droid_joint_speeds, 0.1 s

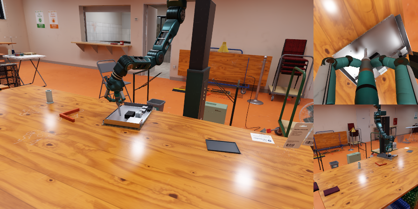R joints -80 34 61 -31 -78 -143, 234 457 118, 7 -27 -96, -77 -63 12, 23, tips 0 -20 136, 18 10 136, -17 10 136. Torso joints 750. Base. Camera -408 1351 494, 38 -86 -34, -91 -42 5

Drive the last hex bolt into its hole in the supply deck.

[0.00, 0.07, -0.18, -0.01, 0.09, 0.06, 0.94, 0.000, 0.000, 0.000, 0.000, 0.000, 0.000, 0.000, 0.000, 0.000, 0.000, 0.000, 0.000, 0.00]
